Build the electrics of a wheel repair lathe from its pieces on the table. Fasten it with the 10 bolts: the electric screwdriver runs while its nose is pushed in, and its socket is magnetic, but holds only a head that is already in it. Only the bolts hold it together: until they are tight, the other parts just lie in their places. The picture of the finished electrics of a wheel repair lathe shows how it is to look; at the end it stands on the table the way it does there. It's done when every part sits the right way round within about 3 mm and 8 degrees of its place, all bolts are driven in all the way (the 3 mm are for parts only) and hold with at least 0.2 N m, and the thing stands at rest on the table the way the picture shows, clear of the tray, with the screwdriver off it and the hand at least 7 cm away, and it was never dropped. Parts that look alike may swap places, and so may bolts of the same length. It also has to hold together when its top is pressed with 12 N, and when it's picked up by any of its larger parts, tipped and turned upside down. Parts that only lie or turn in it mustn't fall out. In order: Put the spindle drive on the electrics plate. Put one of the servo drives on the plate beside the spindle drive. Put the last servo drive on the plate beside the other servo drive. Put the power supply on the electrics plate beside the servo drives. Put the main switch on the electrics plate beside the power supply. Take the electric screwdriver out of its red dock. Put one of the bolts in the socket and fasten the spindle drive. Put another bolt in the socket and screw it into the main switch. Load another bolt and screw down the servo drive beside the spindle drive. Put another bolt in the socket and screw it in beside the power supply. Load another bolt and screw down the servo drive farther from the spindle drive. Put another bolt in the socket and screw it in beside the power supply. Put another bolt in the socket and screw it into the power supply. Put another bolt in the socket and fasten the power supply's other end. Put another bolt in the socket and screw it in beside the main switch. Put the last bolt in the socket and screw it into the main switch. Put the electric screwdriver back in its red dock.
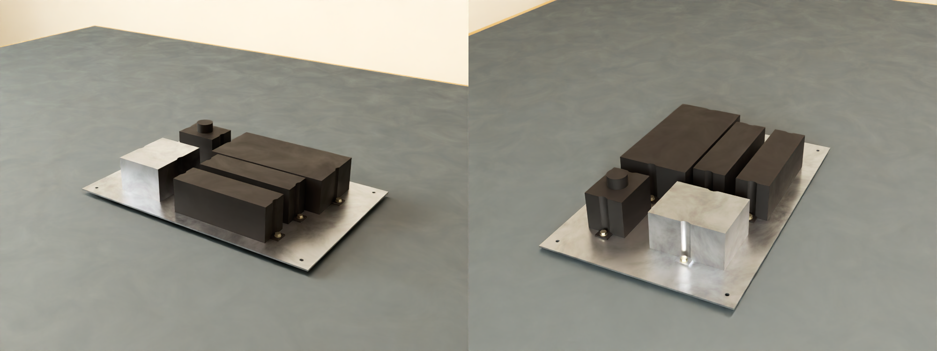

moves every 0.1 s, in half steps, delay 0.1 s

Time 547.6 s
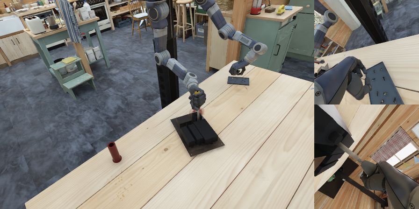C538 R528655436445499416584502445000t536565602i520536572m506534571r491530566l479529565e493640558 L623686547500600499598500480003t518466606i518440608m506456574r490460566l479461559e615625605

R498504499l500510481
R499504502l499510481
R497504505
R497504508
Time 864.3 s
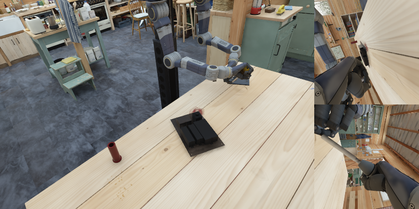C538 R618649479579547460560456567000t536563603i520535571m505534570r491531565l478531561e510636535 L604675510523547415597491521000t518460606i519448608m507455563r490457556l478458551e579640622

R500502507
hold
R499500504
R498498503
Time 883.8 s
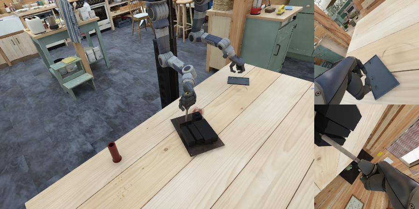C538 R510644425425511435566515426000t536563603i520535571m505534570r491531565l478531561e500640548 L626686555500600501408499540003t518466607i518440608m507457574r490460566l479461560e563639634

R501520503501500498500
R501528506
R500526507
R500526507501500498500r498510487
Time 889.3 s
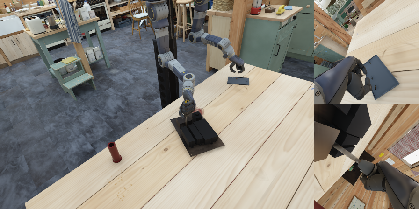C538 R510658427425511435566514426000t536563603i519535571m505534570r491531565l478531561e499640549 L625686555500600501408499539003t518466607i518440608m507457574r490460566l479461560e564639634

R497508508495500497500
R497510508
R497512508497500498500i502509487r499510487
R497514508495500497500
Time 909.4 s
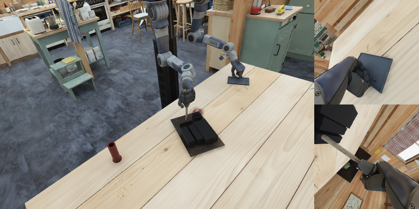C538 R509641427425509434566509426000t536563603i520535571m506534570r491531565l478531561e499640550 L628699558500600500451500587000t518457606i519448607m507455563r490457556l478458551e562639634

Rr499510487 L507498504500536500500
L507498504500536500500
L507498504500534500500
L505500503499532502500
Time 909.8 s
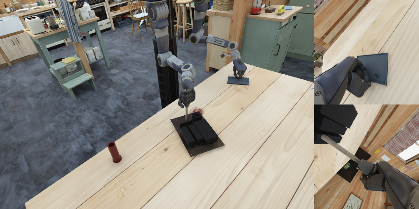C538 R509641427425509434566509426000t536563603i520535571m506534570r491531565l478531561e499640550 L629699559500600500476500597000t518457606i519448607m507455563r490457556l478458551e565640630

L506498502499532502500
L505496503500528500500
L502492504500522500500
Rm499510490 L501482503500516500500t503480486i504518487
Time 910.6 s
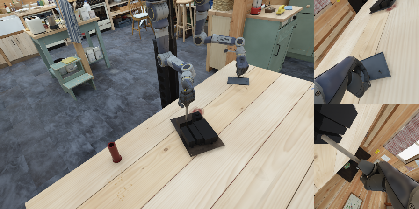C538 R509641427425509434566509426000t536563603i520535571m505534570r491531565l478531561e499640550 L631691559500600499503501600000t518459605i519447606m507457569r490459560l479460554e570640625

Rm500510490 L501472503r500500504
L501480503t499503500m499500502r500500502l500500502
L499486502m499500503l500500501
Rr499510487 L499490502t500501500
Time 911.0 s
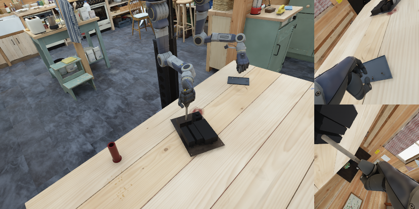C538 R509641427425509434566509426000t536563603i520535571m505534570r491531565l478531561e499640550 L631686559500600500503500600002t518465606i519440608m506457572r490459565l479461559e571640625

L499494502
hold
hold
hold
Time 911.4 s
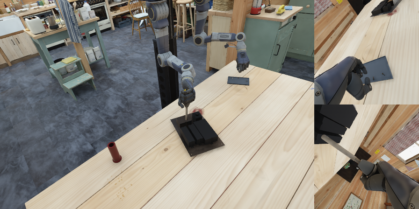C538 R509641427425509434566509426000t536563603i520535571m505534570r491531565l478531561e499640550 L631685559500600500503500600003t518466606i519440608m506457574r490459566l479461560e571640625

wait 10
Rl501509489
hold
hold
hold
hold
hold
hold
hold
hold
hold
Rm500510489
Ri501509486
hold
Rr498510487
hold
Rm500510490
Rr499510487
hold
Rl502509489
hold
hold
hold
hold
Ri501509487
hold
Rr500510487
Rl501509490
hold
hold
hold
hold
hold
hold
Rr499510487
hold
hold
hold
Ri502509487
hold
hold
hold
hold
hold
hold
Ri501509487
hold
hold
hold
hold
hold
hold
Rm499510490
Rr498510487 L499500502500494500500
L500500500500482500500
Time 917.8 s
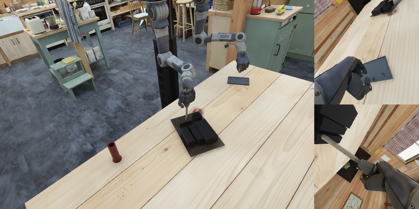C538 R509641427425509434566509426000t536563603i520535571m505534570r491531565l478531561e499640550 L631685559500600500502500600003t518466606i519440608m506457574r490459566l479461560e571640625

L500500500500472500500
L500498500500466500500
Rm500510490 L497500501500464500500
L498500499498462499500
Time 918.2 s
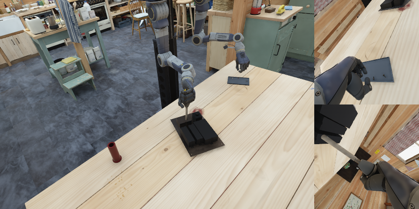C538 R509641427425509434566509426000t536563603i520535571m505534570r490531565l478531561e499640550 L631685559499600500481500598003t518466606i519440608m506457574r490459566l479461560e566640629

Rr499510486 L500500500498462499500
L499500502501462498500
L499500502501462498500
Rr500510487 L498500499500464500500
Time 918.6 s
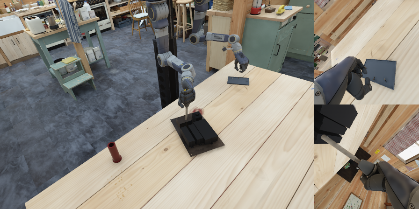C538 R509641427425509434566509426000t536563603i520535571m505534570r491531565l478531561e499640550 L631686558500600500453500588003t518466606i519440608m506457574r490459566l479461560e563639633

L498500499500464500500
L500502500500462500500
L500500500498462499500
L499500502498462499500
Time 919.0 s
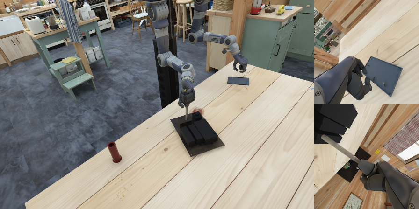C538 R509641427425509434566509426000t536563603i520535571m505534570r491531565l478531561e499640550 L631686558500600500431500572003t518466606i519440608m506457574r490459566l479461560e562639635

L499500502500466500500
L500500500500470500500
L500500500500476500500
L500500500500484500500
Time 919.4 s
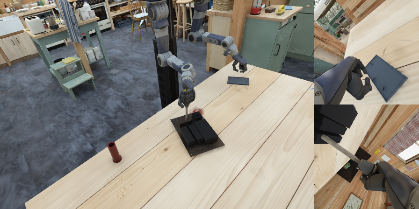C538 R509641427425509434566509426000t536563603i520535571m505534570r491531565l478531561e499640550 L631686557501600500415501553003t518466606i519440608m506457574r490459566l479461560e563639635

Rm500510490 L499500502500490500500
L499498502500492500500
hold
Rr499510486 L499500502500498500500
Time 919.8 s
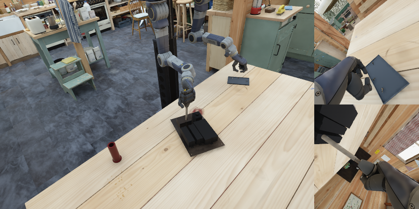C538 R509641427425509434566509426000t536563603i520535571m506534570r491531565l478531561e499640550 L631686557501600500411501546003t518466606i519440608m506457574r490459566l479461560e563639635

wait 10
Rl501509489
hold
hold
hold
hold
hold
hold
hold
hold
Rl502509489
hold
hold
Rr498510487
hold
hold
hold
Rr499510487
Rl501509490
hold
hold
hold
hold
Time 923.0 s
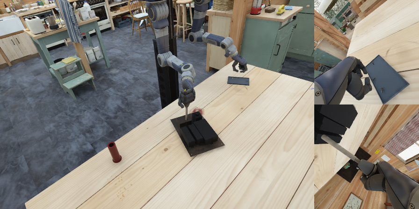C538 R509641427425509434566509426000t536563603i520535571m506534570r491531565l478531561e499640550 L631686557501600500411501546003t518466606i519440608m506457574r490459566l479461560e563639635

hold
Rr500510487
hold
hold
hold
Rm500510489
hold
hold
Rr499510487
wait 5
Rm499510490
L501508503500498500500
L501520503500494500500
L499530502500492500500
L498536499500490500500
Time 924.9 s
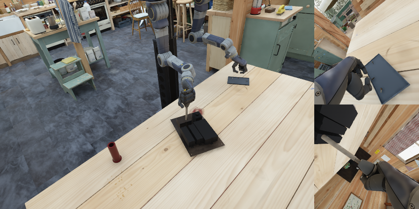C538 R509641427425509434566509426000t536563603i520535571m505534570r491531565l478531561e499640550 L631690557500600500409500542003t518466606i519440608m506457574r490459566l479461560e564639635

L498540499498490499500
L497540501498490499500
Rm500510490 L499530502
L499518502500498500500
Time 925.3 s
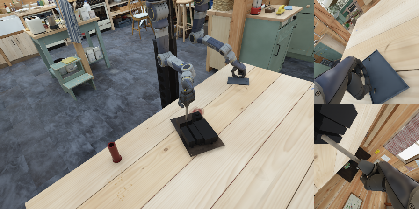C538 R509641427425509434566509426000t536563603i520535571m505534570r491531565l478531561e499640550 L631699557501600500407501536003t518466606i519440608m506457574r490459566l479461560e565639634

L501510503
L499506502
L499504502
Li499500501
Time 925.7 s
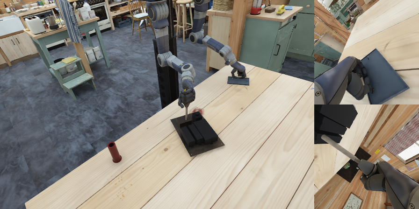C538 R509641427425509434566509426000t536563603i520535571m505534570r491531565l478531561e499640550 L631700557501600500407501536002t518466606i519440607m506457574r490459566l479461560e565639634

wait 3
R501498503
Li499499502
Li499498502
Rr498510487 Lt500497500i500502501
Lt500496500i501504500
Lt500496500
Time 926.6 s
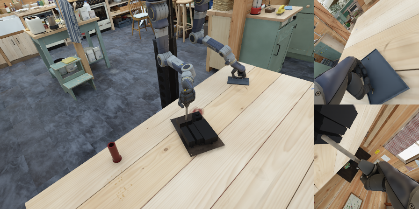C538 R509641427425509434566509426000t536563603i520535571m505534570r491531565l478531561e499640550 L631700557501600500407501536000t518465606i518441608m506457574r490459566l479461560e565639634

Li501505500
Rr499510487 L498498503t500498500i500504501
L498500503i500504501
L498508503t500497500
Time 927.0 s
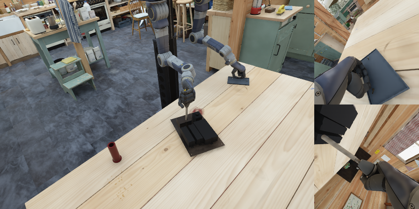C538 R509641427425509434566509426000t536563603i520535571m505534570r491531565l478531561e499640550 L631700557501600500407501536000t518461606i519447608m506457574r490459566l479461560e565639634

Ri501509486 Lt500496500
Lt500499499i500501499
Lt500498498i500503498m500500497r500500497l500500498
Rr500510487
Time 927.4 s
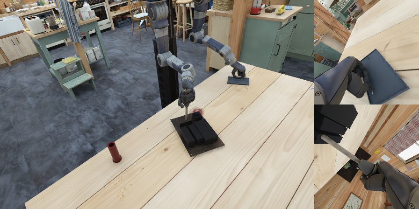C538 R509641427425509434566509426000t536563603i519535571m505534570r491531565l478531561e499640550 L631700557501600500407501536000t518461606i519447607m506457574r490459565l479461559e565639634

L498508503m500500497r500500497l501500497
Lm500500497r500500497
Lm500500497l500500498
Lm500500497r500500497l500500498
Lt501492497i502507497m500500497r500499498
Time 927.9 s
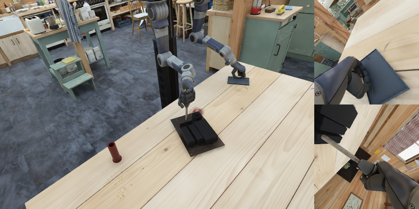C538 R509641427425509434566509426000t536563603i520535571m505534570r491531565l478531561e499640550 L631700557501600500407501536000t518461605i519448607m506456569r490459561l479461556e565639634

Lt502486493i503512493l500499498
Rm500510490 L496506502t502483489i503516489m500500497r500499498
Lr500499498l500499498
L498504506m500499498r500499498l500499498
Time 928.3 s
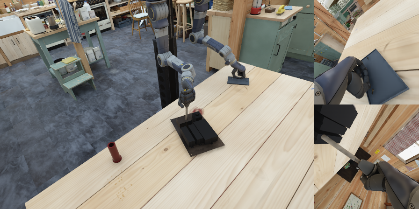C538 R509641427425509434566509426000t536563603i520535571m505534570r491531565l478531561e499640550 L631700556501600499407501536000t517460606i519448607m506456566r490458559l479460554e565639634

Lm500499498r500499498
Rr499510487 Ll500499499
Ri501509487 L498506506l500499499
hold
Lt504483489
L499506504
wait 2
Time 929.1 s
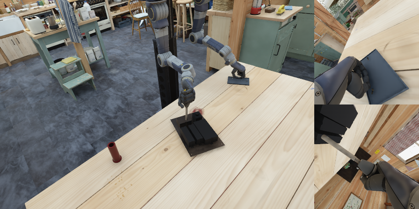C538 R509641427425509434566509426000t536563603i519535571m506534570r491531565l478531561e499640550 L631700557501600500407501536000t517460606i519448607m506455563r490457556l478458551e565639634

hold
Lt503486491i503514491
Lt501494497i501506497
Lt500501500i500499500
Lt500502500i500498500
Lt500503500i500496500
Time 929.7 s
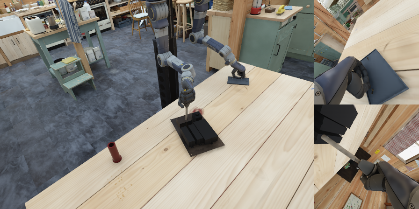C538 R509641427425509434566509426000t536563603i519535571m506534570r491531565l478531561e499640550 L631700557501600500407501536000t517461605i519448607m506455563r490457556l478458551e565639634

Lt500504500i499495500
Ri502509487 Lt500506501i498492502m500501504r500501502l500502502
Lt500507502i498491502m500500506r500502506l500501503
Lt501506502i499492503m500500505l501502506
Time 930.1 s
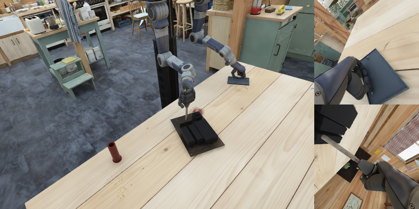C538 R509641427425509434566509426000t536563603i520535571m506534570r491531565l478531561e499640550 L631700557501600500407501536000t517465605i519443606m506456565r490458557l478459552e565639634

Lt501505502i499494503m500500502
Lt501502501i500498502m500501506r500500505l501501505
Lt500496499i500503499m500501504r500500503l500500502
Lt501490497i501508497m501500500r500500499l500500499
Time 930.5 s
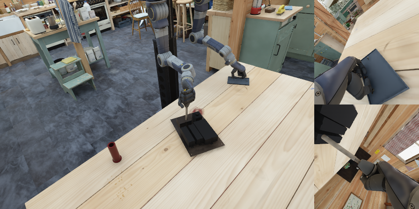C538 R509641427425509434566509426000t536563603i520535571m506534570r491531565l478531561e499640550 L631700557501600500407501536006t518469606i518439607m506457572r490460564l479461558e565639634

Lt501487495i502511495m500500497
Ri501509487 Lt501491496i501508497m500500497r500500497l501500497
Lt500497499i500503500m500500497r500500497
Lt500502501i500499502m500500497l501499498
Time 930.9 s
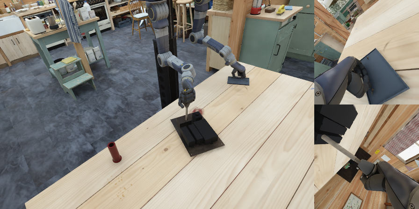C538 R510641427425509434566509426000t536563603i520535571m506534570r491531565l478531561e499640550 L631700557501600500407501536000t518460603i519446604m506457569r490459562l479461556e565639634

L498494503t499506503i499495503m500500497r500500497l500500498
L499476504m500499499r499499499l499499499
L501458503i499496502m500500507r500500506l500501505
L502454504i500498501m500500506
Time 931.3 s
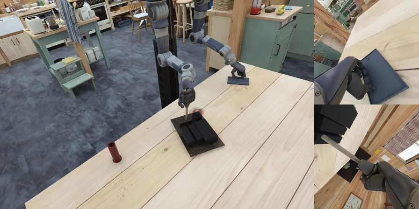C538 R510641427425509434566509426000t536563603i520535571m506534570r491531565l478531561e499640550 L631697557501600500407501536001t517465606i518442607m507456567r490459560l479460554e564639634

Rm500510489 L499508502t500501500i500499500m500500506l500501504
Rr498510487
Rl501509489
hold
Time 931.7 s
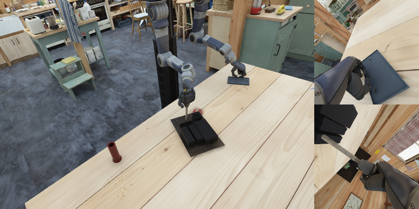C538 R509641427425509434566509426000t536563603i520535571m506534570r491531565l478531561e499640550 L631697557501600500407501536003t517466606i518440608m507457574r491460566l479461559e565639634

hold
Rr499510487
hold
hold
hold
hold
hold
hold
Rr500510487
hold
Rm499510490
hold
hold
Rm500510490
hold
hold
Rr499510487
Rl502509490
hold
hold
hold
hold
hold
hold
hold
hold
hold
Rl501509490
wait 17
Rr498510487
hold
hold
hold
Rr499510487
hold
hold
hold
hold
Rr500510487
hold
hold
hold
hold
hold
hold
hold
hold
Rl501509489
hold
hold
Rr499510487 L501492503500502500500
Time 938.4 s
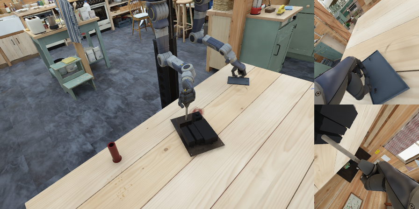C538 R510641427425509434566509426000t536563603i520535571m505534570r491531565l478531561e499640550 L631697557501600500407501536003t517466606i518440608m507457574r491459566l479461559e565639634

L499476504500506500500
L499466504500510500500
L499464504500510500500
L498470503500508500500
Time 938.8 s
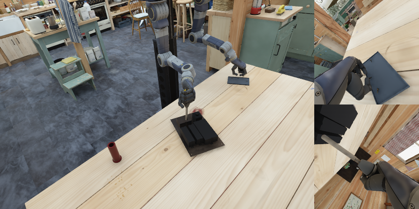C538 R510641427425509434566509426000t536563603i520535571m505534570r491531565l478531561e499640550 L631692557501600500408501540003t517466606i518440608m507457574r491459566l479461559e564639635

L499476502500506500500
Rm500510490 L500482500500506500500
L499488502
L499492502499502502500
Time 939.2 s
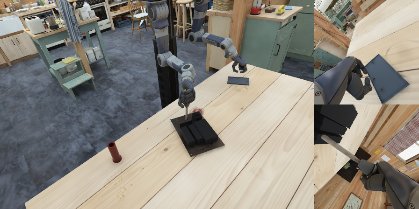C538 R510641427425509434566509426000t536563603i520535571m506534570r491531565l478531561e499640550 L631687557501600500411501545003t517466606i518440608m507457574r491459566l479461559e563639635

hold
L501496503
hold
hold
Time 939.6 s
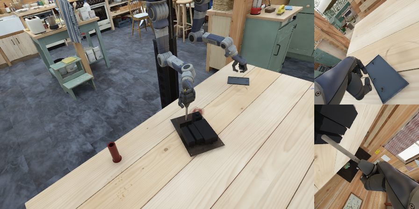C538 R510641427425509434566509426000t536563603i520535571m506534570r491531565l478531561e499640550 L631686557500600500411500546003t517466606i518440608m507457574r491459566l479461559e563639635

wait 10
Rr498510487
hold
hold
hold
Ri501509486
Rr499510487
hold
hold
hold
Rr500510487
hold
hold
hold
hold
hold
hold
Ri501509487
hold
hold
hold
hold
hold
Rr499510487
hold
hold
hold
Rm499510490l502509490
hold
hold
hold
Rl501509490
Rm500510490
hold
Ri502509487
hold
L501504503
L501516503
L501528503
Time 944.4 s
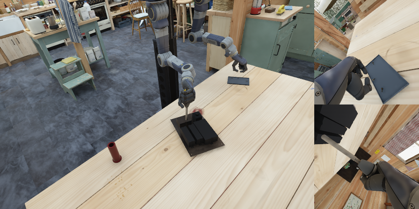C538 R509641427425509434566509426000t536563603i520535571m505534570r491531565l478531561e499640550 L631686557500600500411500546003t517466606i518440608m507457574r491459566l479461559e563639635

L499536502
L499540502
L499538502
Ri501509487 L499532502
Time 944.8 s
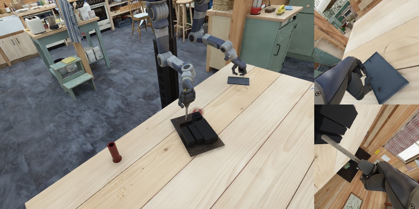C538 R510641427425509434566509426000t536563603i520535571m505534570r491531565l478531561e499640550 L631695557500600500411500546003t517466606i518440608m507457574r491459566l479461559e563639635

L499522502
L499512502
L501508503
L501504503
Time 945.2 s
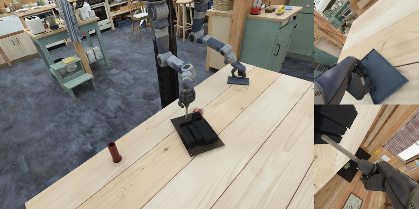C538 R510641427425509434566509426000t536563603i520535571m505534570r491531565l478531561e499640550 L631700557500600500411500546003t517466606i518440608m507457574r491459566l479461559e564639635

hold
L499502502
Li499499501
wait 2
Li499498501
hold
Lt500499500i499499501
Lt500495500i500504501
hold
